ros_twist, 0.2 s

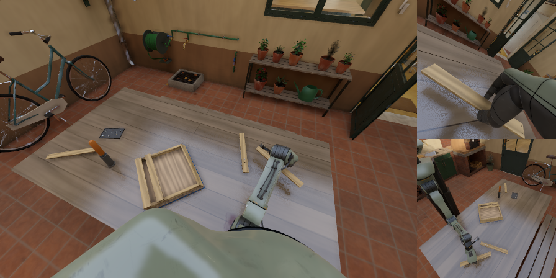R 678 145 76, 1 -4 -100, 99 -12 1, 17, tips 20 31 149, 21 80 150, 8 54 76, -13 52 68. Base. Head 50 50. Camera 80 59 845, 41 49 -77, 76 -64 0

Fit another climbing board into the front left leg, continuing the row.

twist: {linear: {x: -0.173, y: 0.147, z: 0.019}, angular: {x: 0.03, y: 0.03, z: 0.99}}
gripper: {position: 0.002}
thumb: {thumb_x: 0.000, thumb_y: 0.000, thumb_z: 0.000}
index: {index_x: 0.000, index_y: 0.000, index_z: 0.000}
middle: {middle_x: 0.000, middle_y: 0.000, middle_z: 0.000}
ring: {ring_x: 0.000, ring_y: 0.000, ring_z: 0.000}
cmd_vel: {linear: {x: 0.000, y: 0.000}, angular: {z: 0.00}}
head: {pan: 0.00, tilt: 0.00}
